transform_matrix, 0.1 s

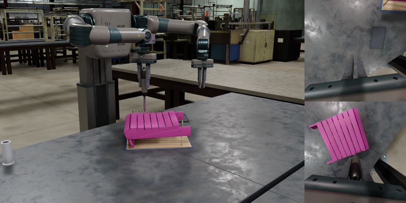R 497 -87 251, 0 0 -100, -92 -38 0, 30. L 505 379 180, 0 0 -100, -48 -88 0, 12. Base. Camera 1766 -1172 582, -72 65 -24, 67 74 -1
right matrix: 0.381 -0.924 0.004 0.497 -0.924 -0.381 0.003 -0.087 -0.001 -0.004 -1.000 0.251; gripper: 0.030
left matrix: 0.879 -0.477 -0.001 0.505 -0.477 -0.879 -0.005 0.379 0.002 0.005 -1.000 0.180; gripper: 0.012
base: 0.000 0.000 0.000

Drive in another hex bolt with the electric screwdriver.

right matrix: 0.381 -0.925 0.003 0.497 -0.925 -0.381 0.005 -0.087 -0.004 -0.005 -1.000 0.255; gripper: 0.000
left matrix: 0.879 -0.477 -0.001 0.505 -0.477 -0.879 -0.004 0.379 0.001 0.004 -1.000 0.180
